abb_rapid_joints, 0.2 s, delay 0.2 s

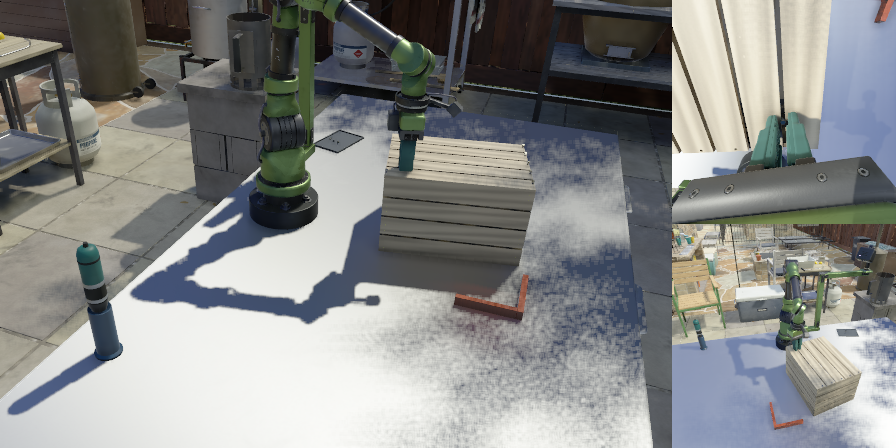R joints 45 -4 38 119 -19 77 131, 299 -25 201, 0 0 -100, 33 -94 0, 13. Camera 542 -1176 745, -28 81 -51, 94 34 3
MoveAbsJ [44.5,-4.3,38.1,118.8,-18.8,76.6,131.4], vmax, fine, tool0;
g_MoveTo 12.9;

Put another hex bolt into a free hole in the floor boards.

MoveAbsJ [44.5,-4.3,38.0,118.9,-18.7,76.5,131.4], vmax, fine, tool0;
g_MoveTo 0.0;
